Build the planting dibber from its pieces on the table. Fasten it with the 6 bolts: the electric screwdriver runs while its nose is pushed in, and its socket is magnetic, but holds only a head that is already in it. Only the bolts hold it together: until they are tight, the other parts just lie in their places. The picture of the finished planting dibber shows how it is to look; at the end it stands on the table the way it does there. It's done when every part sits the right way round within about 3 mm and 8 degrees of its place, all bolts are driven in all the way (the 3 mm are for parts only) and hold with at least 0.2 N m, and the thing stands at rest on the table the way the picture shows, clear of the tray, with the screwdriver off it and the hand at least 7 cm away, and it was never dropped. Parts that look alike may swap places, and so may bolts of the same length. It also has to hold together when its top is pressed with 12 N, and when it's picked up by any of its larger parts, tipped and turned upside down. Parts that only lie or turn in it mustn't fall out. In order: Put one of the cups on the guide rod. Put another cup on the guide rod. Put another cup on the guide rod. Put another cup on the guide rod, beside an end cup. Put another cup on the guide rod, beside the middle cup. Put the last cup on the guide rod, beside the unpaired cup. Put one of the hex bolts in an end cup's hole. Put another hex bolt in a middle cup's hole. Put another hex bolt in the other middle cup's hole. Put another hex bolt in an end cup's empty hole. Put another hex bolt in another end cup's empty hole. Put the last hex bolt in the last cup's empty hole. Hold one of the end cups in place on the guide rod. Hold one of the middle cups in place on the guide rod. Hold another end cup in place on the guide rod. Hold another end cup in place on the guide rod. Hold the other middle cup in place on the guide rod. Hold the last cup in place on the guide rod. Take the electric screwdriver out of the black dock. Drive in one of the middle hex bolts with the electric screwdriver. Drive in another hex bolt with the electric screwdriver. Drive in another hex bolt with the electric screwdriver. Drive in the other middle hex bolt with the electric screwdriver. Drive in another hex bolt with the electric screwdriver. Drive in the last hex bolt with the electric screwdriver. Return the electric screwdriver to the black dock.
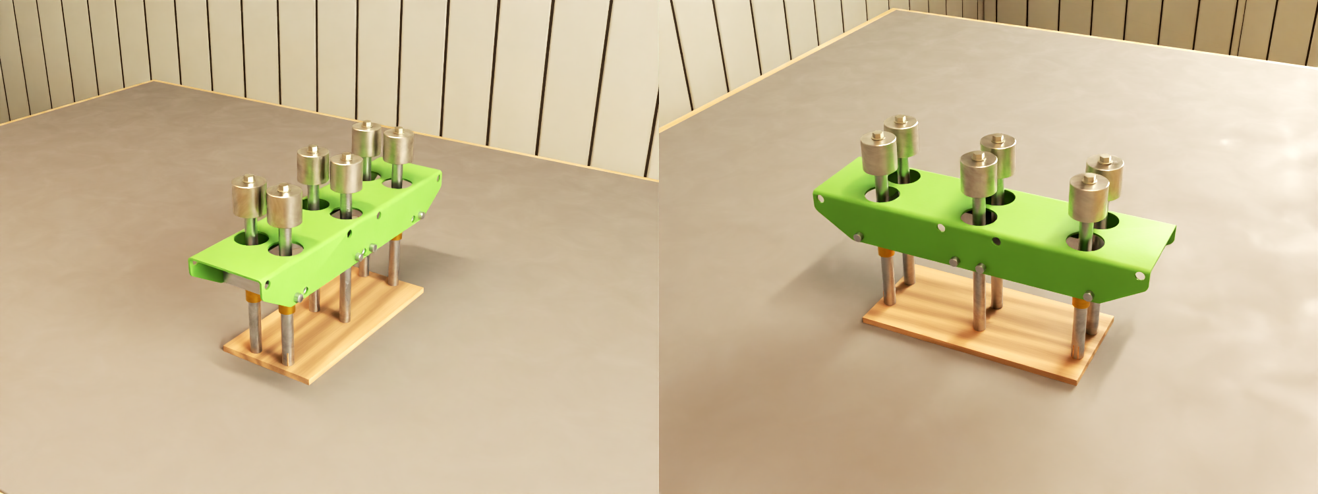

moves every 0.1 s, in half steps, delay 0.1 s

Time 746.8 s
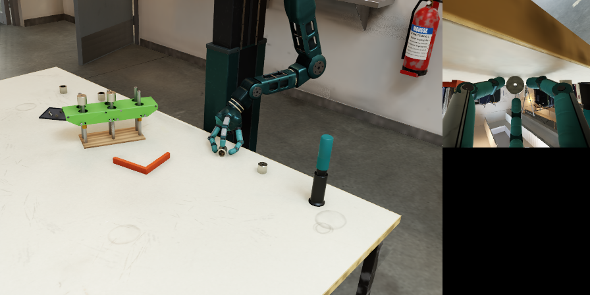C527 R514694625484553417580458457046t500467652i527516652m474515652e594641698

Rt500511500i490494500m510494500
hold
Rt500512500i489494500m511494500
Rt500505500i498499499m505497499
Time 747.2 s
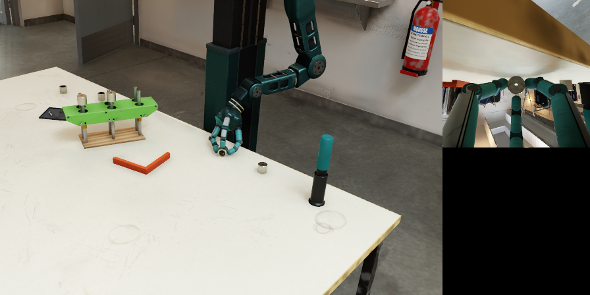C527 R514694625484553417580458457032t500475653i522513653m481511653e594641698

Rt500505498i492495496m506497497
Rt500509495i484491491m509495493
Rt500512494i481489490m511493493
Rt500512494m509495495
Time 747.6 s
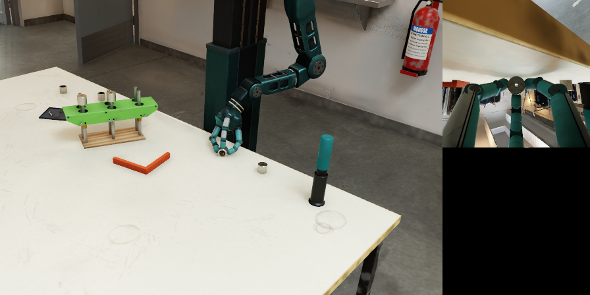C527 R514694625484553417580458457025t500476653i521512652m488507649e594641698

Rm507496496
hold
Ri483490492
hold
Rm506497497
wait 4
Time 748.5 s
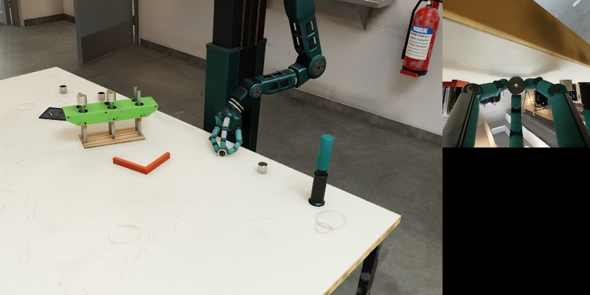C527 R514693625484553417580458457024t500476652i521512652m488507649e594641698

Ri484489491
Rt500513494i484489491
Ri484489491
Ri484489491
Ri484489491
Ri484489491
Ri484489492m505497498
R498496501i484489491
R497480502503500501500i484489491
R488460503507500500500i484489491
R466446506521498499500i484489492
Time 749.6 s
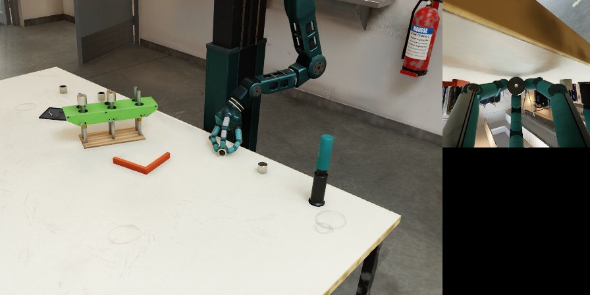C527 R514692625483554417580458457024t500476652i521512652m489507649e594641698

R442436511534494499500i484489492
R427434518543494498500i484488491
R421436523546494496500i484488491m504498498
R417436525547494498500i484488491
